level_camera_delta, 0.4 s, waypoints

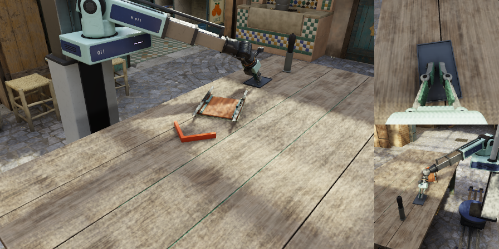R 367 583 1518, 46 75 47, 72 0 -70, 10. Base. Camera 610, 0 50 87, 100 0 0

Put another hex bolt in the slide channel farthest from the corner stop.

R499499501499488500500 B500500500
